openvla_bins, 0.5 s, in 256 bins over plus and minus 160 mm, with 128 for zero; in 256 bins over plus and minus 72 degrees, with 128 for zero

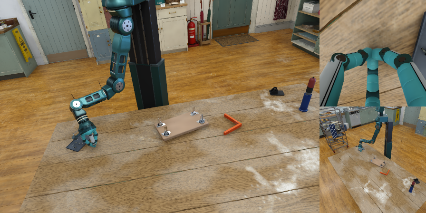R -384 219 1255, 17 85 49, -55 -33 77, 0, tips 0 -8 153, 5 3 152, -5 3 152. Base. Camera 870, -11 -82 -56

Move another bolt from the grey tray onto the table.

128 133 131 128 128 128 10 128 128 128 128 128 128 128 128 128 128 128 128
